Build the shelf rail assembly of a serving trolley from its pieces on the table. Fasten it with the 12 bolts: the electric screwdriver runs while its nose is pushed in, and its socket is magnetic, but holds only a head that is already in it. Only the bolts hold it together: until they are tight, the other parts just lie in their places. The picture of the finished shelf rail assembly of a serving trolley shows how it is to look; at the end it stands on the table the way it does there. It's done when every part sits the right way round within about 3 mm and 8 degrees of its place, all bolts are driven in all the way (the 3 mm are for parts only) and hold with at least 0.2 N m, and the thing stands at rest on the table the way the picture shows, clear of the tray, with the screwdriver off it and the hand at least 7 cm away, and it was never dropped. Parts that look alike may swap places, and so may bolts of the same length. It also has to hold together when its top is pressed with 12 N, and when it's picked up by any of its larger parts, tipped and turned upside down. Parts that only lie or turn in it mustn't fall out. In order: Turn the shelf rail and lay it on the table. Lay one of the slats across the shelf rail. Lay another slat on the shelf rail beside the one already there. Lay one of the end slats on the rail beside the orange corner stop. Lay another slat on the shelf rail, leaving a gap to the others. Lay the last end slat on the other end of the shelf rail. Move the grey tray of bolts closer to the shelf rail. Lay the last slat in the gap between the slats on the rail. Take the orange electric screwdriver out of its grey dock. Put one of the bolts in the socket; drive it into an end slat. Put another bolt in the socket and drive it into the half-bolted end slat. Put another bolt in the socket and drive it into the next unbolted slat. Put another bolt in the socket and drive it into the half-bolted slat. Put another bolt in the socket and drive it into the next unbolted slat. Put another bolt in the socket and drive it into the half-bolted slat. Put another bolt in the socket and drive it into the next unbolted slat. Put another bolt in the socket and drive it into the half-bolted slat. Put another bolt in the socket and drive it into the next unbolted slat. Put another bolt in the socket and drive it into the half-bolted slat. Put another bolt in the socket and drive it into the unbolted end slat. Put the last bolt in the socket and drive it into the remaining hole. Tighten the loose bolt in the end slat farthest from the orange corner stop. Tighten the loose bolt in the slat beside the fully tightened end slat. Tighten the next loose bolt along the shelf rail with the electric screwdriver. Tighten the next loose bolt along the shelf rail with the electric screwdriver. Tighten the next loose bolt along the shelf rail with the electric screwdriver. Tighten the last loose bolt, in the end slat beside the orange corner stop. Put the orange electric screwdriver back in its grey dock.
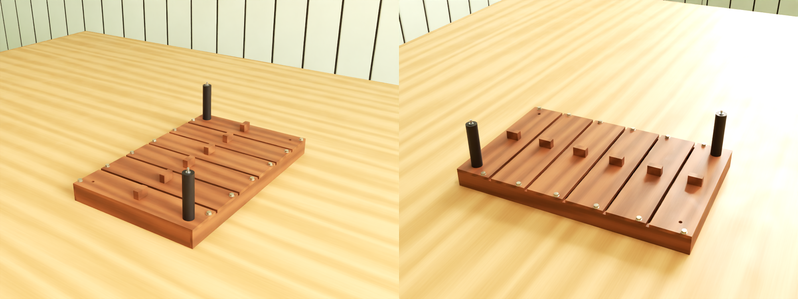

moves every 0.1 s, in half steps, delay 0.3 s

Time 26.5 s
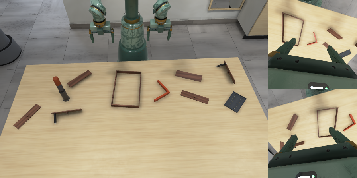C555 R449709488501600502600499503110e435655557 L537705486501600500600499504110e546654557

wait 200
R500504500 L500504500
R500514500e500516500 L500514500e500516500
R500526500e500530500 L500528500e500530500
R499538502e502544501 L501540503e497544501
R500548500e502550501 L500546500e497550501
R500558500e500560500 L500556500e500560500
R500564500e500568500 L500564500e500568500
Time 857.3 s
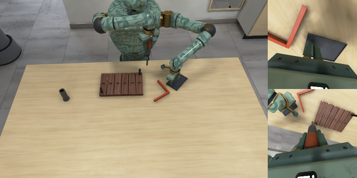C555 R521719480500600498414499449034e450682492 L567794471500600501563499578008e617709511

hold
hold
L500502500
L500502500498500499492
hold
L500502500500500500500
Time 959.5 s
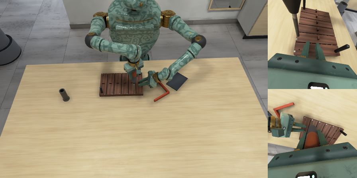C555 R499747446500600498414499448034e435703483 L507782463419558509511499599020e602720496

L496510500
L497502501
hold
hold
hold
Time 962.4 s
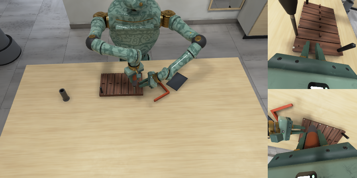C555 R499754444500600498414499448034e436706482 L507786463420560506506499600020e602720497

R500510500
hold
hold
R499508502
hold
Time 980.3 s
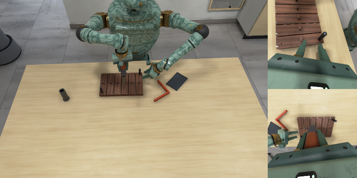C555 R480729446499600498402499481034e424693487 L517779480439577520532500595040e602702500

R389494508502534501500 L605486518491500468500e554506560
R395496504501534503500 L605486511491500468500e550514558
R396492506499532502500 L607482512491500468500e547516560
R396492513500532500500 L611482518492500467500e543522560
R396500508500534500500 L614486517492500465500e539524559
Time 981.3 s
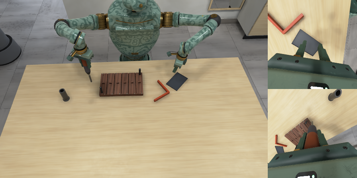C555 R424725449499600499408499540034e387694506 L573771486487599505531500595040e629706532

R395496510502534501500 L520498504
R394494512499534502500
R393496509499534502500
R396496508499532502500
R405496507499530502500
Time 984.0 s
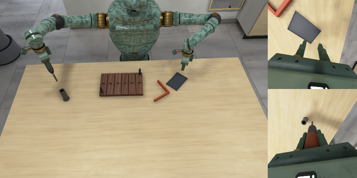C555 R368726450498600500448499585034e376696519 L585769488500600501531499595040e633710540

R526512467
R518516477
R510522487
R504532495
R502538501
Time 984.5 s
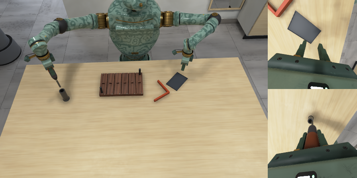C555 R375729440498600500448499585034e382696510 L585769488500600501531499595040e633710540

R499544504
R499550502
R499556502
R501556503
R500552504
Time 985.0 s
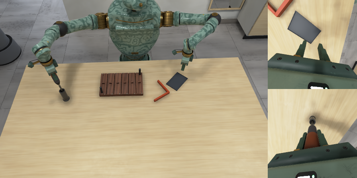C555 R377738438498600500448499585034e380702509 L585769488500600501531499595040e633710540

R499542502
R498532499
R500524500
R499516502
R499508502
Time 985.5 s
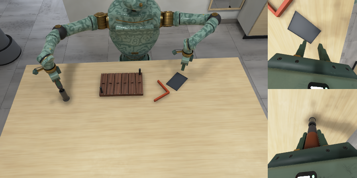C555 R377753438498600500448499585034e377710511 L585769488500600501531499595040e633710540

R501506503
R501504503
R501502503
hold
hold
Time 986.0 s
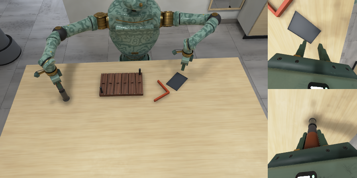C555 R376758437498600500448499585034e376712511 L585769488500600501531499595040e633710540

R500500500
hold
hold
R502502501501500498536
hold
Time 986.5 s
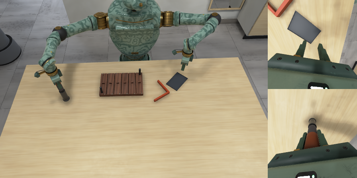C555 R376759438497600500448499585034e376713511 L585769488500600501531499595040e633710540

R499502502500500500500
hold
R499498502
hold
hold
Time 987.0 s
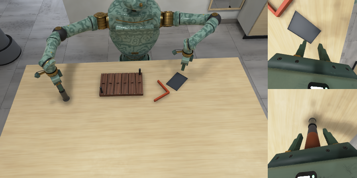C555 R377759438498600500448498585070e376713511 L585769488500600501531499595040e633710540

R500492500
R501484503
R503468503
R500450504
R499436504
R499430504
R499428502
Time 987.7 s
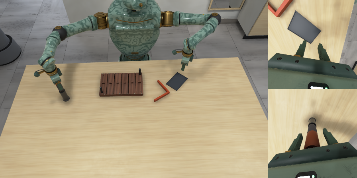C555 R377756438498600500448499585070e377711511 L585769488500600501531499595040e633710540

R502428501
R501430498
R498436499
R498454499
R500472500
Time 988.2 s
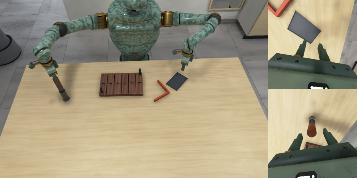C555 R377738438498600500448499585070e380702509 L585769488500600501531499595040e633710540

R500486500
hold
hold
hold
hold
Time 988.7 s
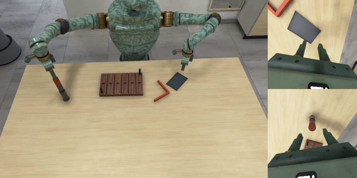C555 R376727438498600500448499585070e385695507 L585769488500600501531499595040e633710540

hold
hold
hold
hold
hold
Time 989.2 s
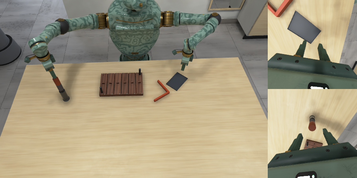C555 R376727438498600500448498585070e385695507 L585769488500600501531499595040e633710540

hold
hold
hold
hold
hold
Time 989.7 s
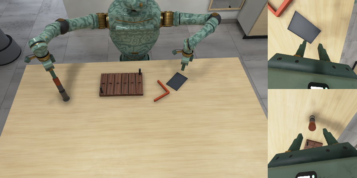C555 R376727438498600500448498585070e385695507 L585769488500600501531499595040e633710540

done
